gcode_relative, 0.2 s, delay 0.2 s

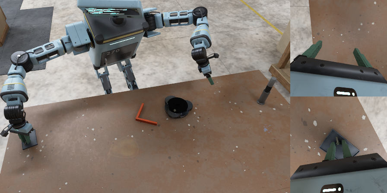R 410 -716 18, 13 -12 -98, -65 -76 0, 22. L 559 436 116, 27 43 -86, 85 -53 1, 101. Base. Camera 1313 -437 1078, -61 32 -73, 47 88 -1

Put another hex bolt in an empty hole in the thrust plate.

T1 G91 G1 X0.1 Y0.0 Z1.9 A0.0 B0.0 C0.0 S0.0
